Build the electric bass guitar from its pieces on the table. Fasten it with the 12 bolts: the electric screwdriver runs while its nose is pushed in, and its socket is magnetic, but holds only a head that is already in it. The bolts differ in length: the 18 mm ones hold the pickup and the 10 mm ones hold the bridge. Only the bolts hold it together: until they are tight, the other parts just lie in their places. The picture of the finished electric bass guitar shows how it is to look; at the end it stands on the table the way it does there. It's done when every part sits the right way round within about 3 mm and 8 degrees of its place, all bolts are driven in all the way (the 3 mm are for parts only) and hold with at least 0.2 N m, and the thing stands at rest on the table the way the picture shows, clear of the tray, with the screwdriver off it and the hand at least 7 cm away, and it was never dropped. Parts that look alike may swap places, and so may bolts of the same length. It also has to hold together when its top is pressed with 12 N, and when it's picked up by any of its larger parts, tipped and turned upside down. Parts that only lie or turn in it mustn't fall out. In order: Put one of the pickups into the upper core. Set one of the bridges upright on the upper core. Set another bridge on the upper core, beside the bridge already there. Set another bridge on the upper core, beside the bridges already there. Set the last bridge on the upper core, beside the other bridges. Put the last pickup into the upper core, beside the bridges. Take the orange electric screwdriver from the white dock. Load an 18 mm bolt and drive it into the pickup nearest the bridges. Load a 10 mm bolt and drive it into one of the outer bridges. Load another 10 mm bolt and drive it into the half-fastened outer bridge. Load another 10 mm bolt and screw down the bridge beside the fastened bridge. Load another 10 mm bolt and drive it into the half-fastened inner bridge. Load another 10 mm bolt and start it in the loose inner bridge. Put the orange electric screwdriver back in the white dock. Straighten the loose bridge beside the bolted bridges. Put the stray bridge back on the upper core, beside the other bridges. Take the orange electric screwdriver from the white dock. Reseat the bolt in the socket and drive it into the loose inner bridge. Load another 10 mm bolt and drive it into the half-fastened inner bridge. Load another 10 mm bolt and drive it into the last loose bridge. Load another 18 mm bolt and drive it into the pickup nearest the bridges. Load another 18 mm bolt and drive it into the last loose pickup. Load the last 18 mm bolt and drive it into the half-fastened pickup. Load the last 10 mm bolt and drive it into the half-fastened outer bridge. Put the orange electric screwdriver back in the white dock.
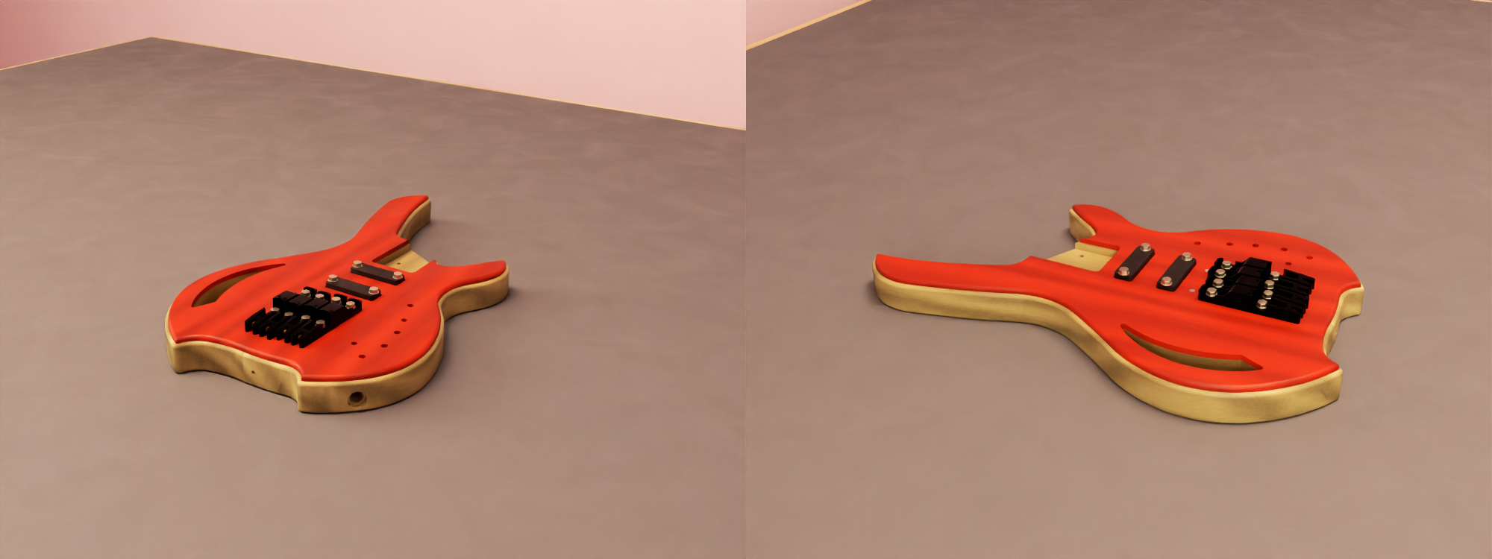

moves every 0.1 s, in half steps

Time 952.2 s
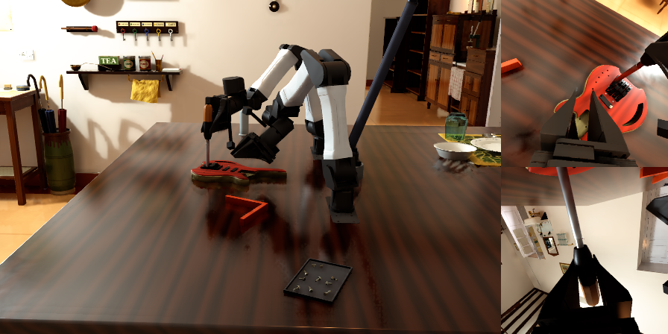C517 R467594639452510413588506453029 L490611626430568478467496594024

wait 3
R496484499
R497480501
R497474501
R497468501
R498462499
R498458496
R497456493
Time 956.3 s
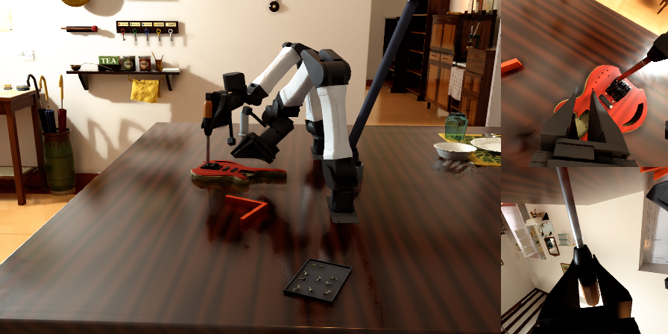C517 R467590639451511413587506452029 L490611626430568478467496594024

hold
hold
hold
hold
hold
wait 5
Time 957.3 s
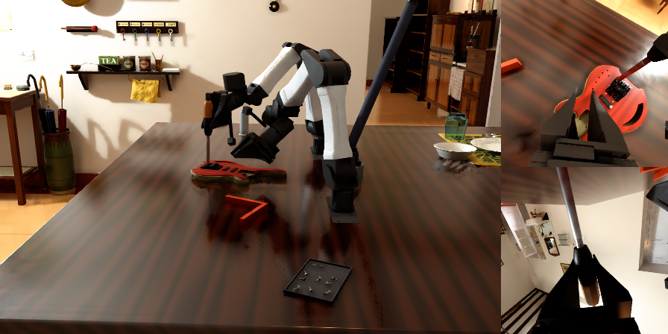C517 R467590639451511413587506452029 L490611626430568478467496594024

hold
hold
hold
hold
hold
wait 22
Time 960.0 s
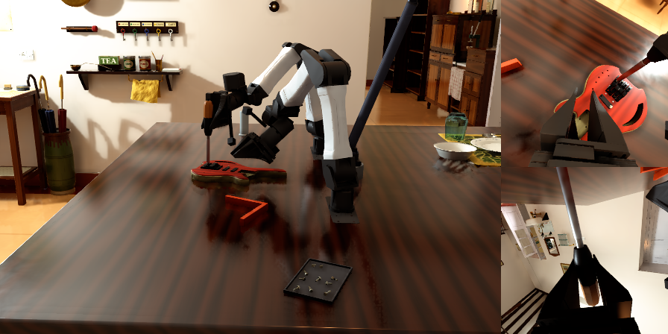C517 R467590639451511413587506452029 L490611626430568478467496594024

hold
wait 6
R496480495
hold
R495482497
R495484497
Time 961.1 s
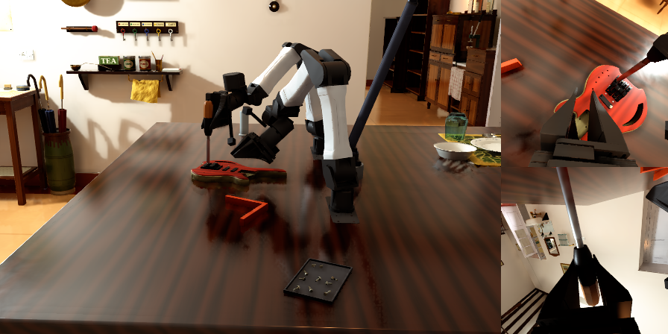C517 R467591639451511413587506452029 L490611626430568478467496594024

R493488495
R493488495
R493486495
R495484497
R495484497
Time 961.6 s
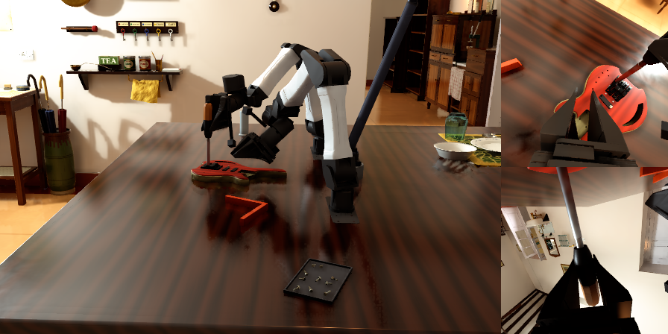C517 R467592639452511413587505452029 L490611626430568478467496594024

R496486499
hold
R496488499
hold
hold
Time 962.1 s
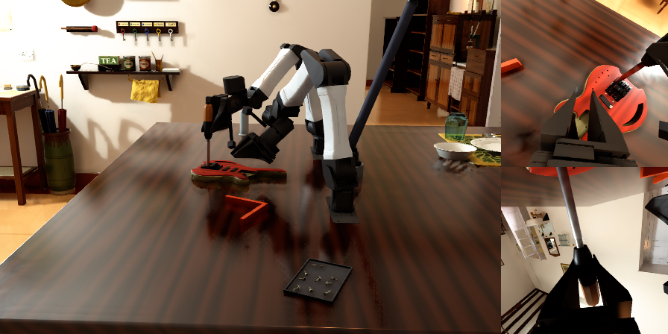C517 R467593639451511413587506452029 L490611626430568478467496594024

hold
hold
hold
hold
hold
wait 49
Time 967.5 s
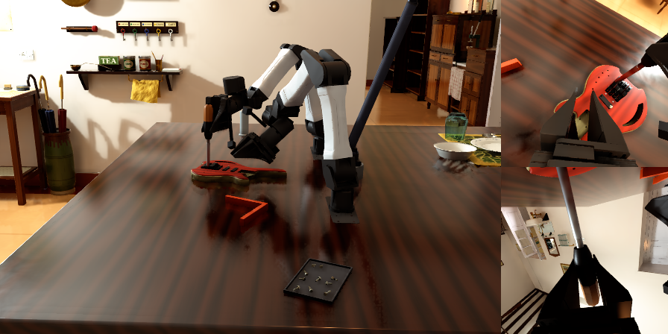C517 R467594640452511413587506452029 L490611626430568478467496594024

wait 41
R497484498497498508500
R497494498498500506500
R500508500500500500500
R504526501502500494500
R509546504506500487500
R513562506509500480500
R516572509513502475500
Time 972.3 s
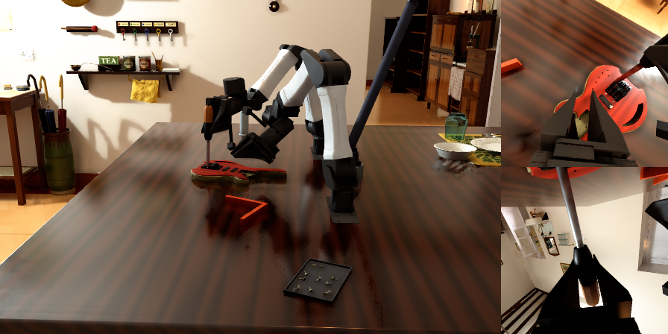C517 R467595639452511413588506452029 L490611626430568478467496594024

R518576510512502472500
R519576511
R516574511514502473500
hold
hold
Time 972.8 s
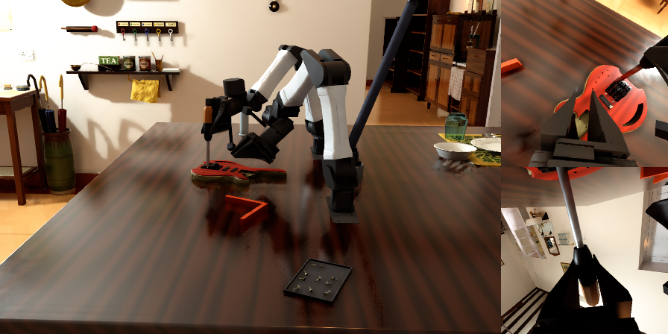C517 R467596639452511413588504452029 L490611626430568478467496594024

R516574511
hold
hold
R518572510
hold
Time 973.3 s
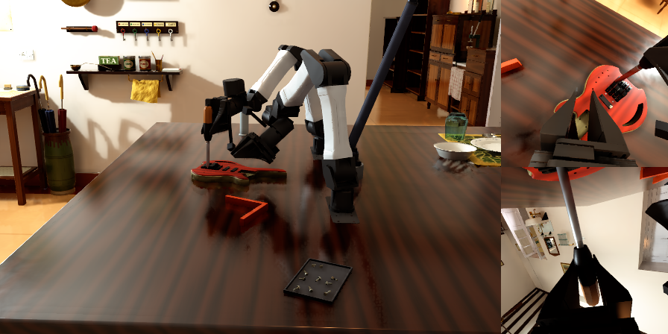C517 R467596639452511413588504452029 L490611626430568478467496594024

R518572510
hold
hold
hold
hold
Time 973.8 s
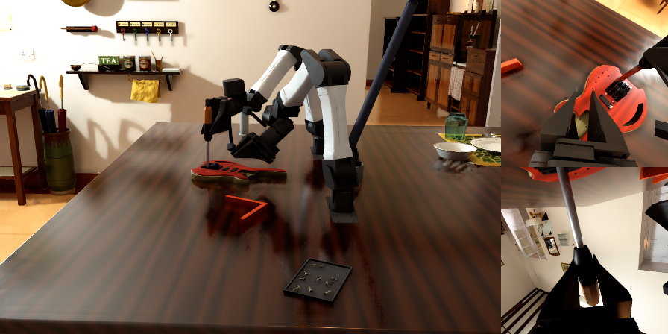C517 R467596639452511413588504452029 L490611626430568478467496594024

hold
R518572510515502474500
hold
hold
hold
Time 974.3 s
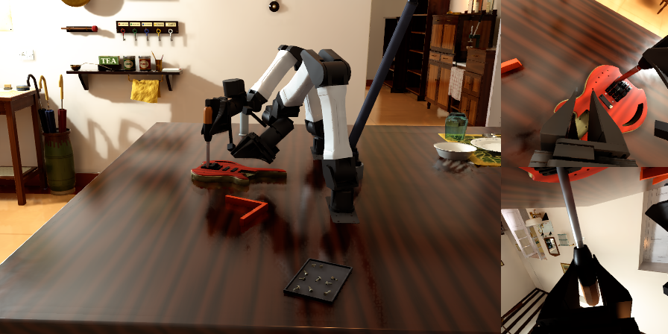C517 R467597639452511413588504452029 L490611626430568478467496594024

hold
hold
hold
hold
hold
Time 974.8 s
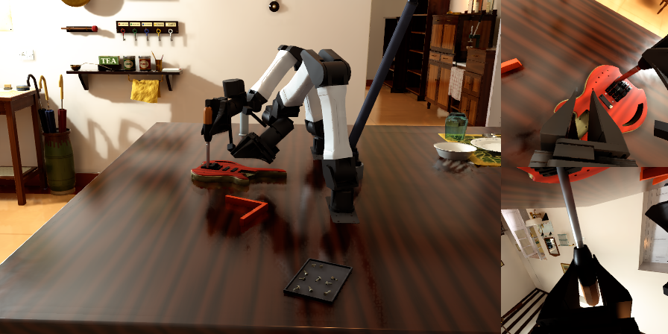C517 R467597639452511413588504452029 L490611626430568478467496594024

hold
hold
hold
hold
hold
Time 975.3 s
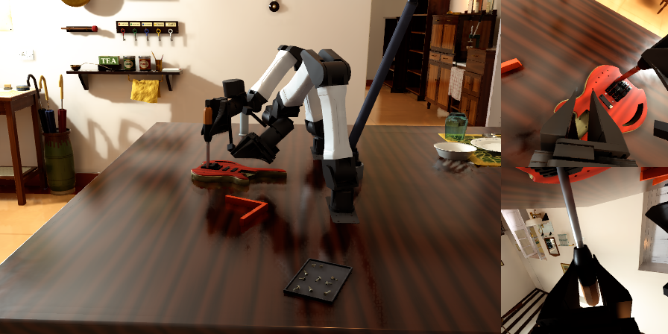C517 R467597639452511413588504452029 L490611626430568478467496594024

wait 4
R516568511
hold
hold
hold
R515568510
hold
R518570510
R518572510
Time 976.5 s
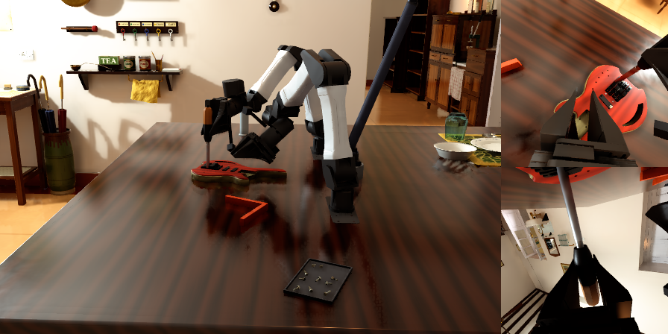C517 R467597639452511413588504452029 L490611626430568478467496594024

R519574511
hold
R519574511
hold
hold
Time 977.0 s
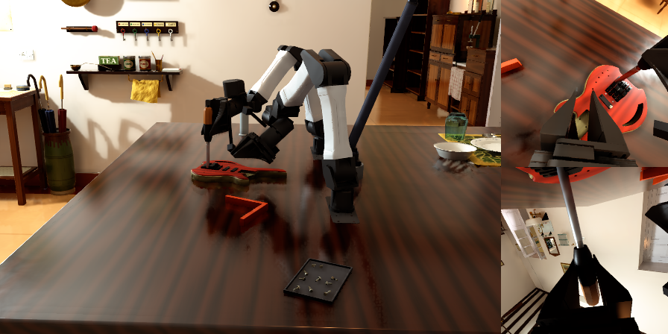C517 R467597639452511413588504452029 L490611626430568478467496594024

hold
R518566510514502476500
R516556509513502477500
R511536505511502484500
R505514503507502493500
R502498501504502498500
R499490502502500501500
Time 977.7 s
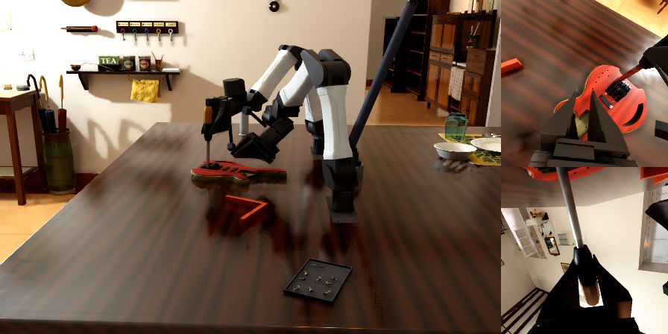C517 R467595639452510413588505452029 L490611626430568478467496594024

R497488501502500501500
R497490501502500501500
hold
hold
R500494500
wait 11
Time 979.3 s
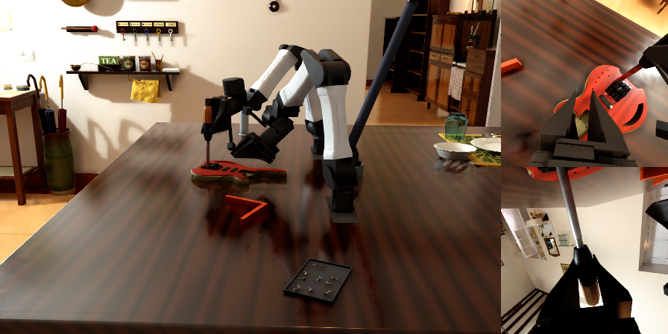C517 R467595639452511413588505452029 L490611626430568478467496594024

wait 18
R500498500
R498506499500500500500
R502518501501500496500
R503536502504500491500
R508550506507500486500
R512564508509500480500
R515570510512502476500
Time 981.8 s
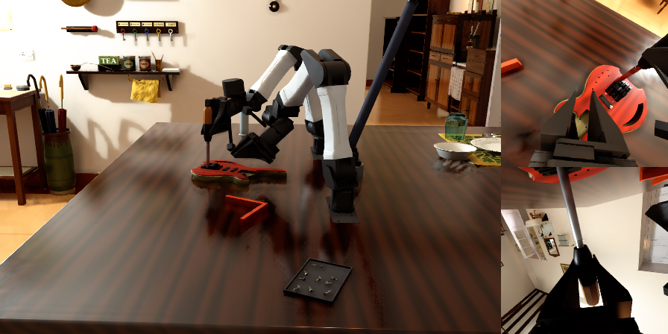C517 R467596639452511413588504453029 L490611626430568478467496594024

R516576511513502475500
R519576511
R518576510515502474500
hold
hold
hold
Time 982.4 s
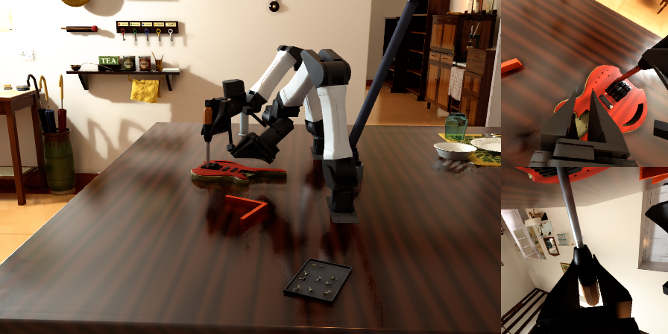C517 R467597639453510412588504453029 L490611626430568478467496594024

R518574510
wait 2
R516566509514502476500
R514556507515502479500
R511538505510502485500
R504514501507502493500
R500500500504502498500
R497490498502502501500
R497490498501502503500
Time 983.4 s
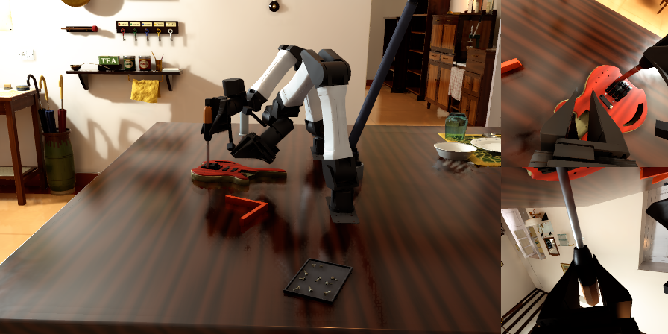C517 R467595639452510413588504453029 L490611626430568478467496594024

R497492498
hold
hold
hold
hold
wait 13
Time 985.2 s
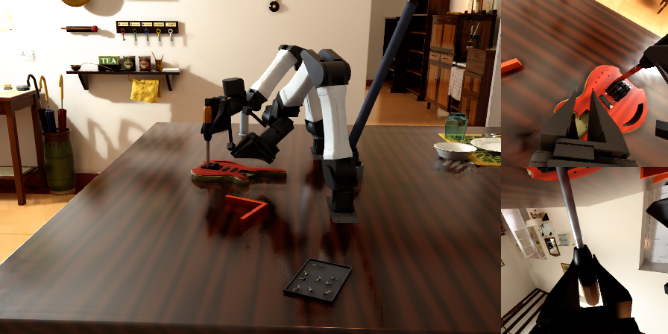C517 R467595639452510413588504452029 L490611626430568478467496594024

hold
hold
hold
hold
hold
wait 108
